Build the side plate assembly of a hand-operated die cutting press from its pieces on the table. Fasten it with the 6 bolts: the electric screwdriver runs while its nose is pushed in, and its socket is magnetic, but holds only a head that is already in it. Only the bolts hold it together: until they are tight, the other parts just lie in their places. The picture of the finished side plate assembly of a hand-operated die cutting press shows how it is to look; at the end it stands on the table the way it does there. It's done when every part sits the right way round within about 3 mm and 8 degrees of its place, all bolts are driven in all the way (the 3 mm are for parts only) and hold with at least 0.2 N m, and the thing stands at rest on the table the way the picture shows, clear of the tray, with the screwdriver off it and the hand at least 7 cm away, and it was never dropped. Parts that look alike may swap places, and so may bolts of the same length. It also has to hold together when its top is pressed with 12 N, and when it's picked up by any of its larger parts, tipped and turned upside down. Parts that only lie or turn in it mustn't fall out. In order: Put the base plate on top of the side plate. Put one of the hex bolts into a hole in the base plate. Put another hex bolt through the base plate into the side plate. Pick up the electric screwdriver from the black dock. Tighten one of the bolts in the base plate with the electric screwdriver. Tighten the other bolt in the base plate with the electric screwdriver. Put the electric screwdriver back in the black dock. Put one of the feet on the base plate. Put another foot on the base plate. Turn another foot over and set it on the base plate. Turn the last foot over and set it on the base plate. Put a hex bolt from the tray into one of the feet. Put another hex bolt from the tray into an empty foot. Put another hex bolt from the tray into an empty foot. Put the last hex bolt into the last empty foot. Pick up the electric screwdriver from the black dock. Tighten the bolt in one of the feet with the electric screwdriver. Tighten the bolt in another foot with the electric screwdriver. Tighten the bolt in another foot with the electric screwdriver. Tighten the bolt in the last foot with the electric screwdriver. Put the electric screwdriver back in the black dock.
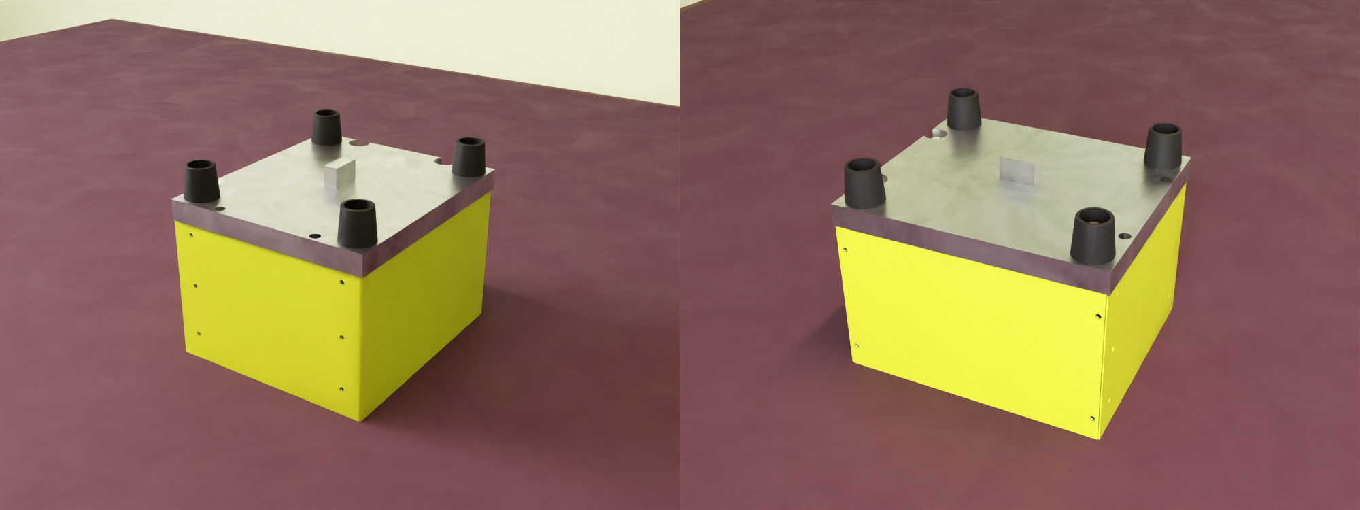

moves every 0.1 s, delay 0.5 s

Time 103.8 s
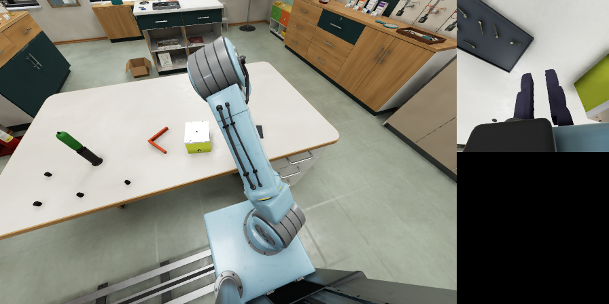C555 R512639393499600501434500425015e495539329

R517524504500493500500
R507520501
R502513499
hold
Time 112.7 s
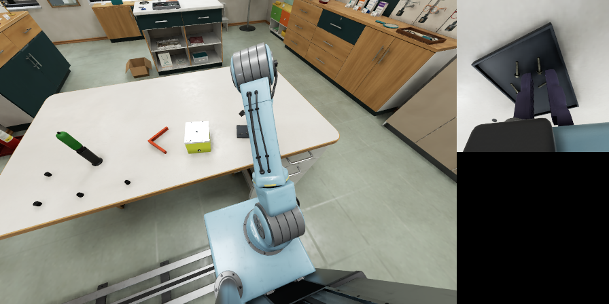C555 R537658398498600501476500403015e515547348

R499501497
R499500497500500500485
R499500498
hold
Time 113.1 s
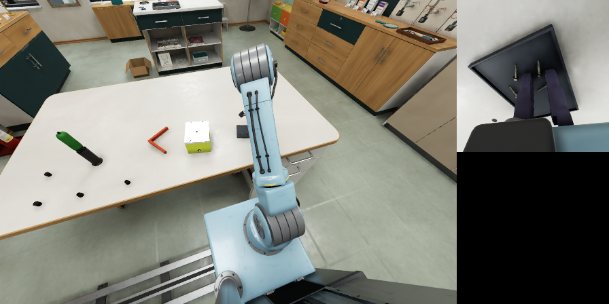C555 R537659398498600501476500403015e515548348

hold
hold
hold
hold
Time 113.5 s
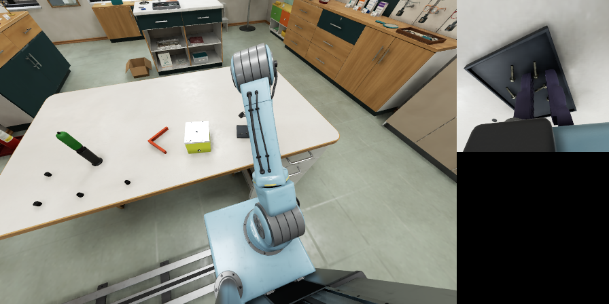C555 R537660397498600501476500403014e515548348

hold
hold
hold
hold
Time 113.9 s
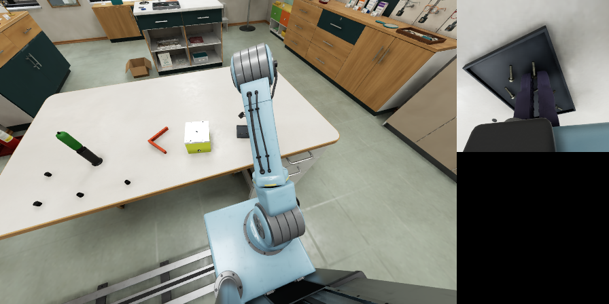C555 R537660397498600501476500403006e515547348

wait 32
R500497500
R499490500
R496480498501499502500
R490471495503499507500
R484467492504498512500
R480471490504498516500
R477477490505498518500
R475480489505497519500
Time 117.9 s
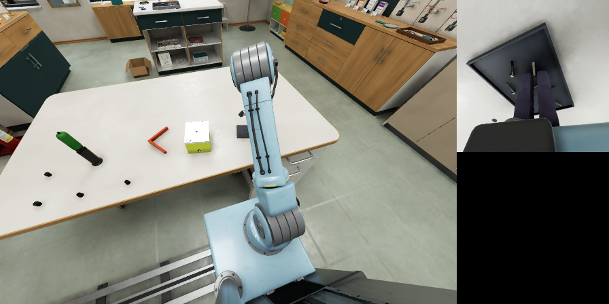C555 R537657397497600501477500403006e515546347

R473481488505497519500
R472484488505497519500
R471486487505497519500
R471487486505497519500
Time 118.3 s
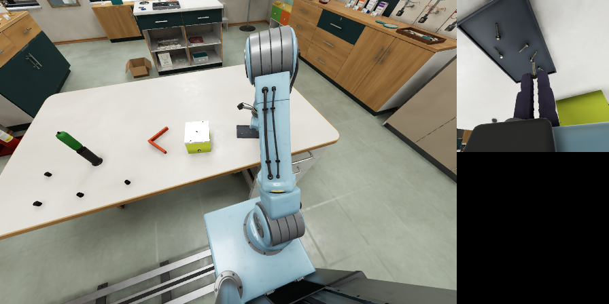C555 R529644393478597507479502402006e522536337

R470487486505496519500
R470488486505496518500
R471489486504496519500
R471490487504496519500
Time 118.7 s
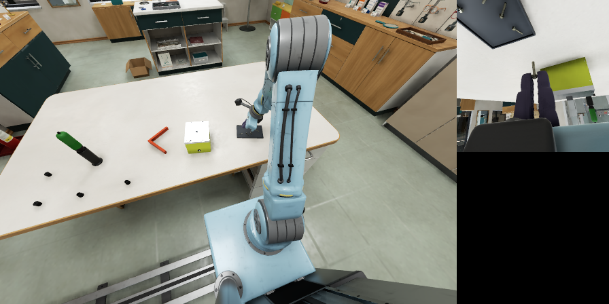C555 R517636388452587513482505402006e531530330

R470491487504496519500
R470491486504496519500
R470491485504496519500
R469492486503496519500
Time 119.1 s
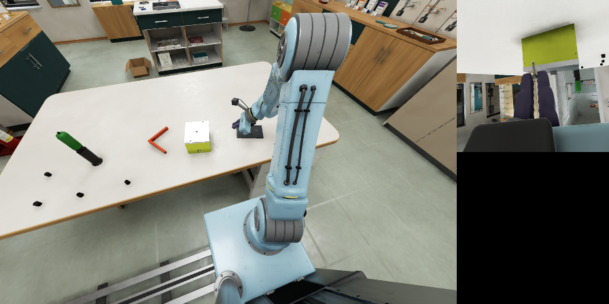C555 R504630382429569516486508401006e536528327

R469493486503495519500
R469497485503495518500
R469502485503496516500
R473509487502497512500e502524527
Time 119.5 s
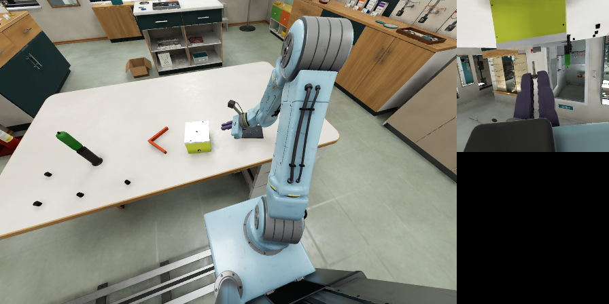C555 R491626376412545515489511401006e539530330

R480513490501498507500
R490514495500499503500
R496512497
R500506500
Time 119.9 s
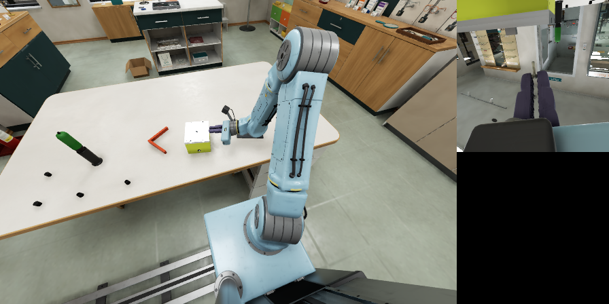C555 R477624370402519510493513401006e541536339

hold
R500500500
hold
hold
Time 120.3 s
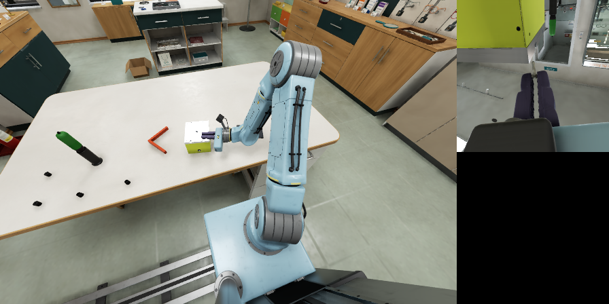C555 R470629366401510508494513401006e541546349

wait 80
R500501500
R499503500
R499504500
R499505500
R500505500
R500504501
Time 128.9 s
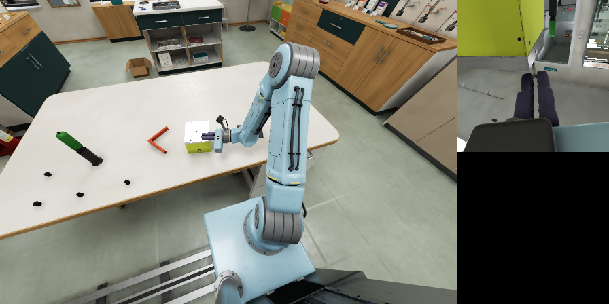C555 R470630366401510508494513401006e540547350

R500502501
hold
hold
hold
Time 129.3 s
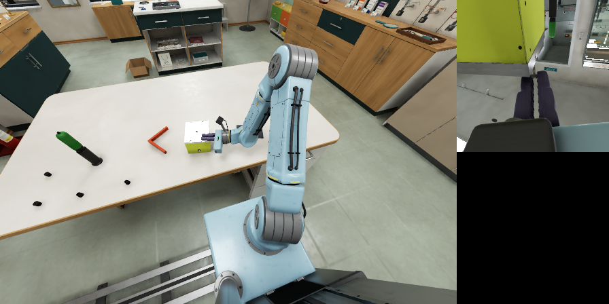C555 R469632366401510507494513401006e540548351

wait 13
R500502500
R500504500
R500503500
hold
R500501500
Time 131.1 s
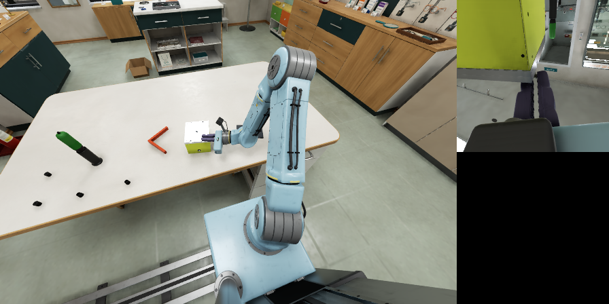C555 R469633366401510508494513401006e540549352

R500502500
R500503500
R501503500
hold
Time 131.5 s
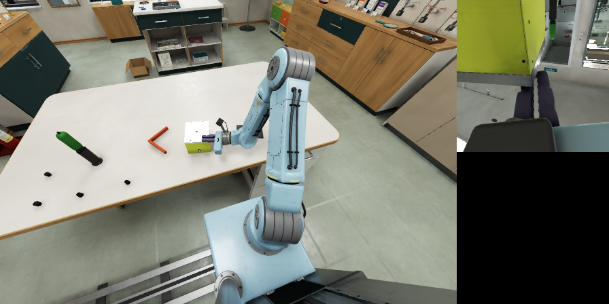C555 R469634366401510508494514401006e540550353

R500501500
hold
hold
hold
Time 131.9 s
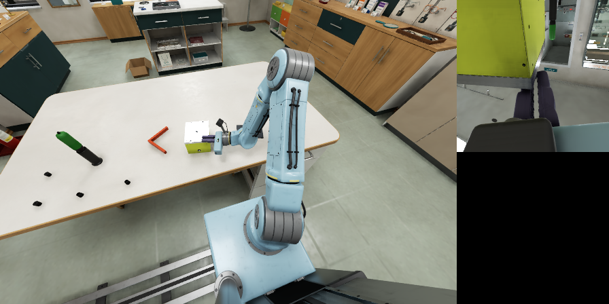C555 R469635366401510508494513401006e540551354

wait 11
R500500500500500500509
hold
hold
hold
R500500500500500500515
R500500500500500500506
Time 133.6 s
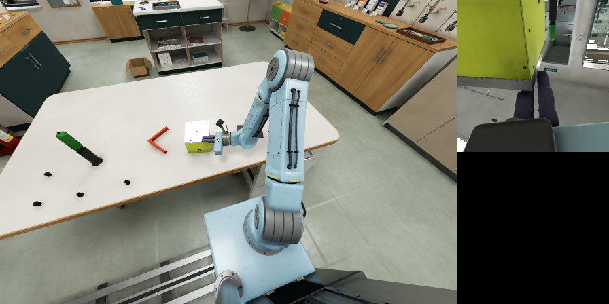C555 R469635366401510508494513401006e541552354

hold
hold
hold
hold
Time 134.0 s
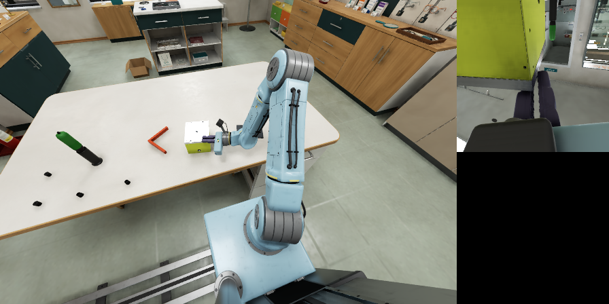C555 R469635366401510508494513401010e541552354

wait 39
R500499500
R500498500
R499498500
R499499501
R500500502
R500501503
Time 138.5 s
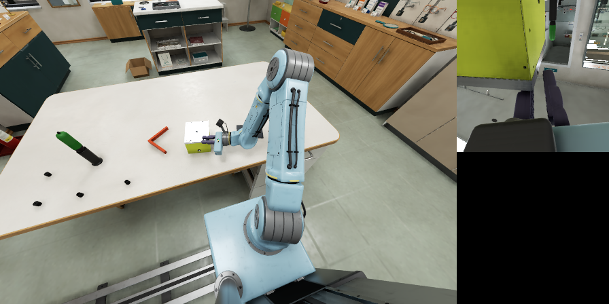C555 R469635366401510508494513401012e541552354

R500501503
R500500502
R500499501
R500499501
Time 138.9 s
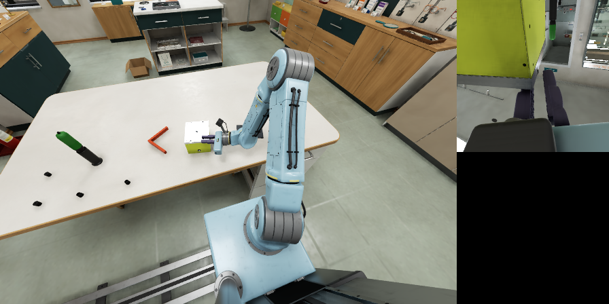C555 R469635366401510508494513401012e540551353

hold
hold
R500500499
hold
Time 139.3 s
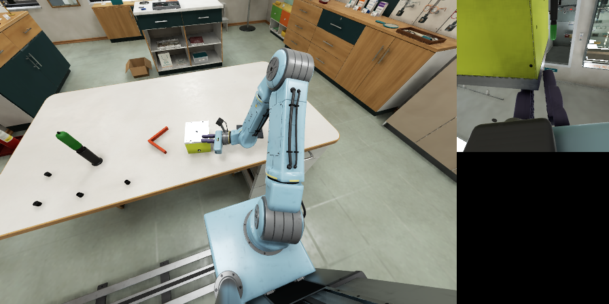C555 R469635368401510508494513401012e540551354

hold
hold
hold
hold
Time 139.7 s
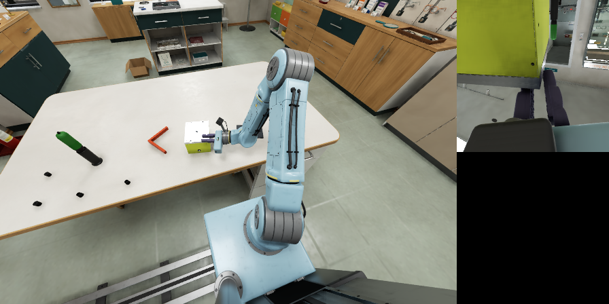C555 R469635368401510508494513401012e540551354

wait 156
R501497500
R502490501
R509488505500499499500
R522493512499497496500
R533502520498495492504
R539509525497493488500
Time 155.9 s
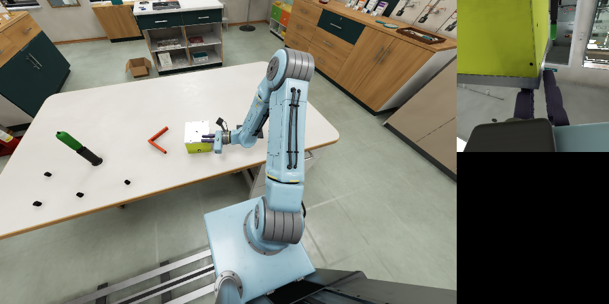C555 R469635368401510508494513401012e540551354

R542514527497491486500
R543516527497491485500
R542516526498491485500
R540515526499490486500
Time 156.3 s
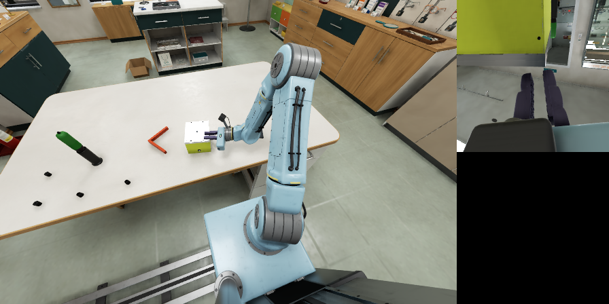C555 R474631370401512505496513401012e542547350

R539517525499490486500
R535521523500491486500
R531524520501492488500
R523526515500494491500
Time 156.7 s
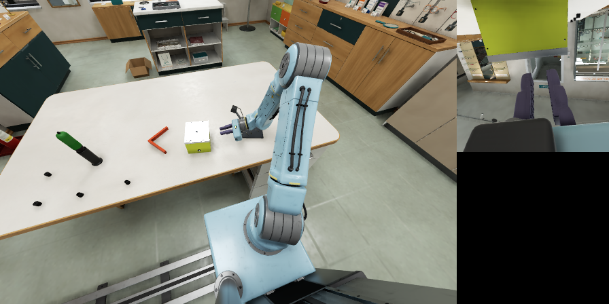C555 R492636381406532493511508401017e547547349

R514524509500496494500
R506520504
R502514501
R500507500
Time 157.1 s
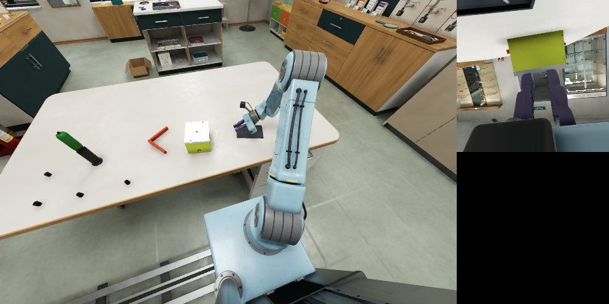C555 R509643392417551479526503403016e549553354

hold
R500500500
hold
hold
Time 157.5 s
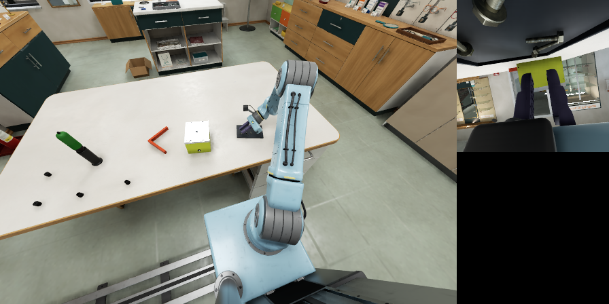C555 R517654397423559474533500405016e549560359

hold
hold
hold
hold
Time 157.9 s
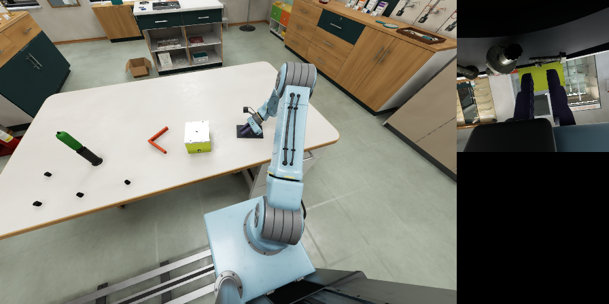C555 R517655397423558474532501405016e550562360

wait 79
R500500500500500500503
R503500505500495500503
R507500512500488500495
R510501515500483500500
R511501515500483500500
R511501516500483500500
R509501516500483500500
R506502511500488500500
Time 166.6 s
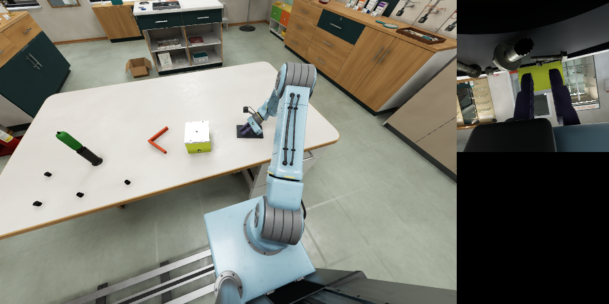C554 R517655398424559472535501406019e550563361

R502503504
R500503500500499500500
R500504500
R500504500
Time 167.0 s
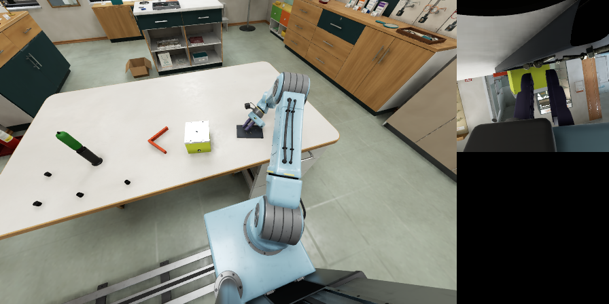C555 R522656404434559453558501418016e551573366

R500503500
R500502500
R501502500
R501501499
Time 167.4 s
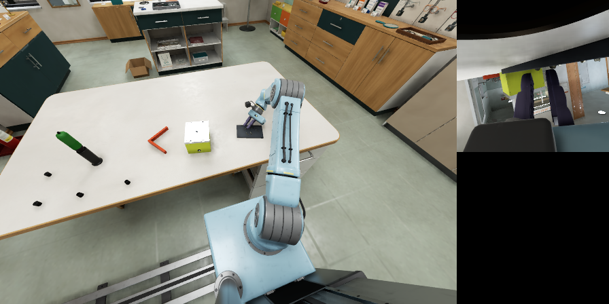C555 R524657407439559446566500425016e551579368

R502500498
hold
R501500499
R500500499500500500485
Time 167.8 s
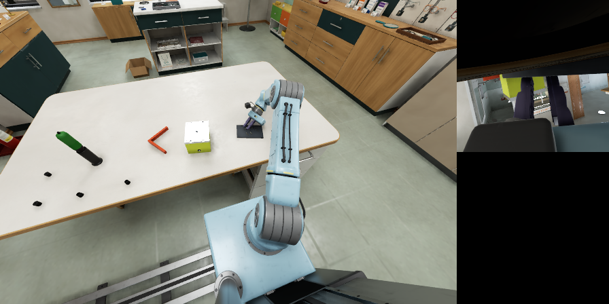C555 R524658407439559446566500425016e551580369

hold
hold
hold
hold
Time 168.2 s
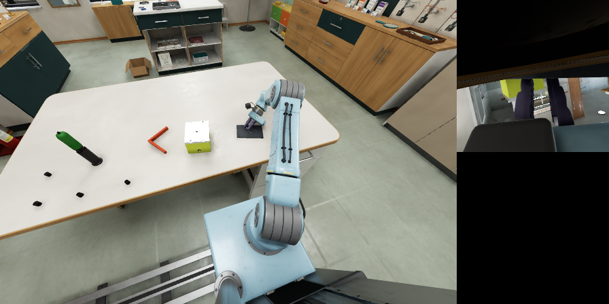C555 R524658407439559446566500425015e551580369

hold
hold
hold
hold
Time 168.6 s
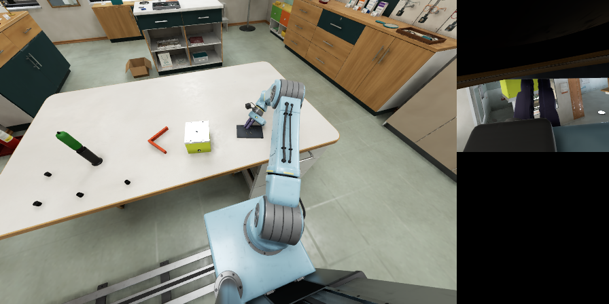C555 R524658406439559446566500425006e551580369

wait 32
R499494500
R498485499501500499500
R493475495504498497500
R486467492506495494500
R480469489509493491500
R478477487511492489500
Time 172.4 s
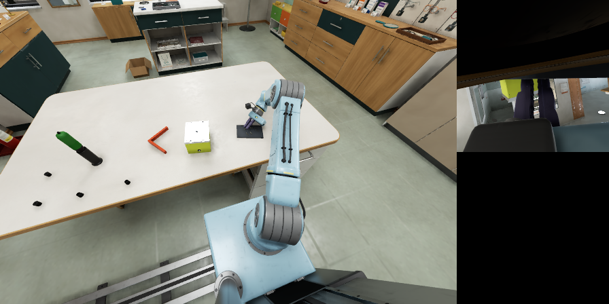C555 R524658406439559446566500425006e551580369

R477481486513492488500
R476483485513492488500
R475485484513492489500
R475487484513492490500
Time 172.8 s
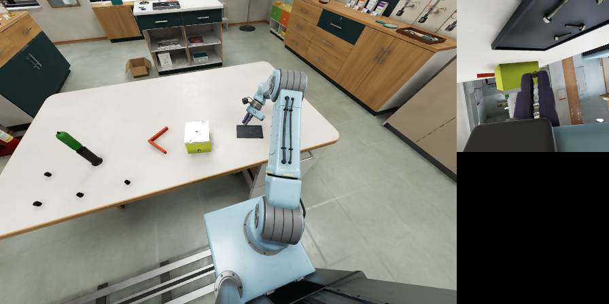C555 R520646404446566448570501428006e547569364

R474488483514492491500
R473489482514492491500
R472490482515492491500
R472491483515491491500
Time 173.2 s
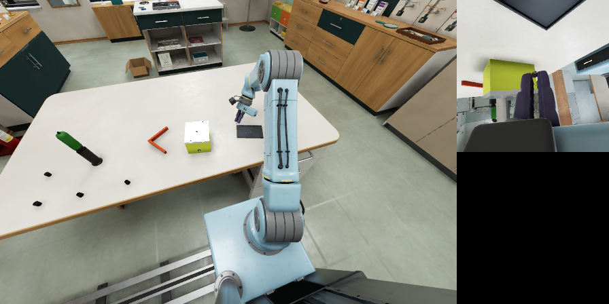C555 R509638398465583457578501438006e534551354

R471491483515492492500
R471491483515492492500
R471491481516492493500
R471492481516492493500
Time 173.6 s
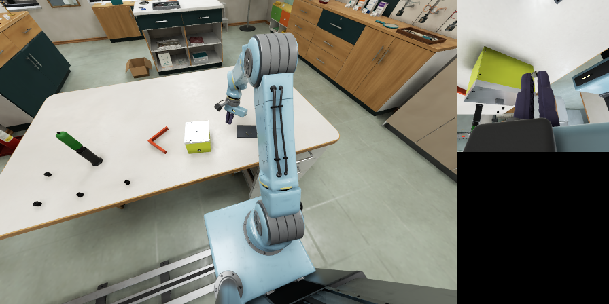C555 R498633390482594473585502448006e523539341

R472493482516492494500
R471493482516492494500
R471494482516492495500
R471495482517492496500
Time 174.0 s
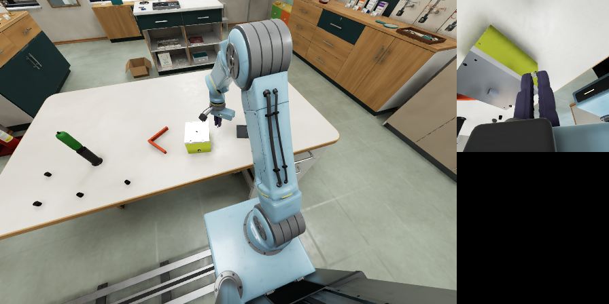C555 R485629382496600494591502459006e513531327

R470497482516492496500
R469499481515493497500
R472506483513494498500e479503481
R477513485509496499500
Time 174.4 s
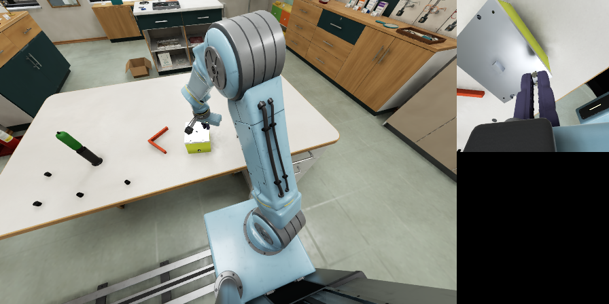C555 R473626374504598519596502471006e505525313

R486516492504498499500
R494515497
R500510500
hold
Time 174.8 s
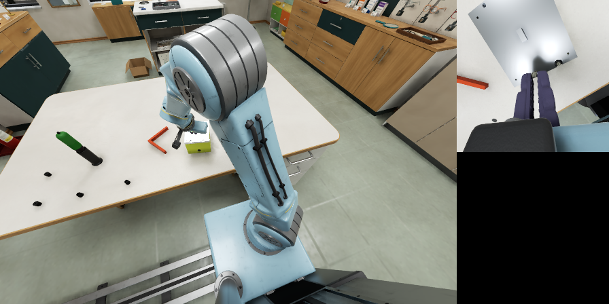C555 R459626366505591541599502483006e497524300

hold
hold
hold
hold
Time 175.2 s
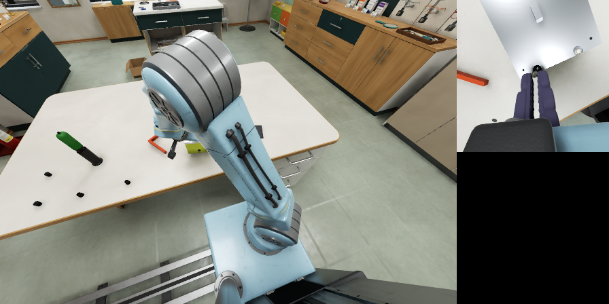C555 R454632363505588547599502486006e488527297

hold
R500500500501500500500
hold
hold
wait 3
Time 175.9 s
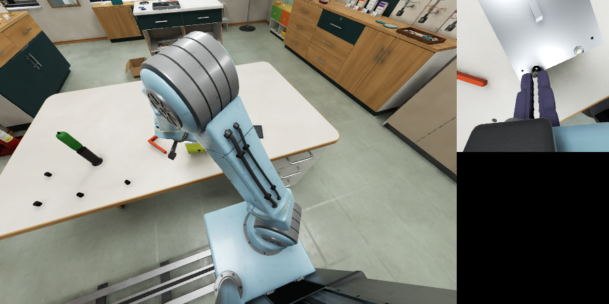C555 R454633363505588547599502486006e488528297

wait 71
R500501500
R501503500
R501504501
R501505501
R501506500
R500505500
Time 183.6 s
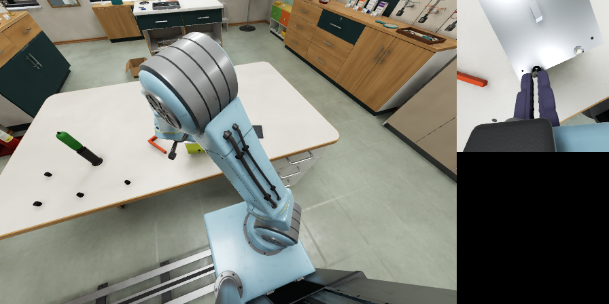C555 R454633363505588547599502486006e488528297

hold
R499501500
hold
hold
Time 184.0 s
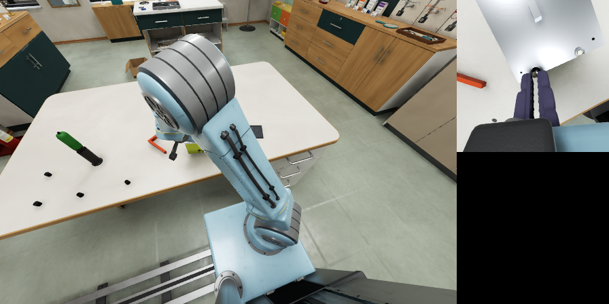C555 R455634363505588547599502486006e486528297

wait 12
R500501500
R500502500
R500502500
hold
R500501501
R500502501
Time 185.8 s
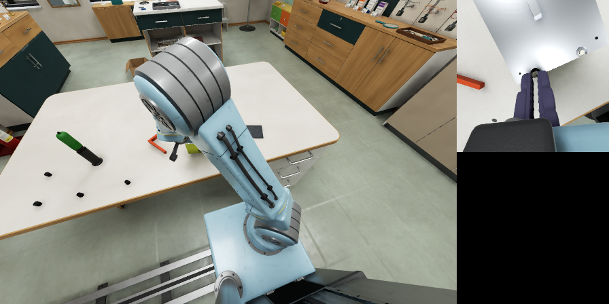C555 R455636363505588547599502486006e485529297

hold
hold
R500500500
hold
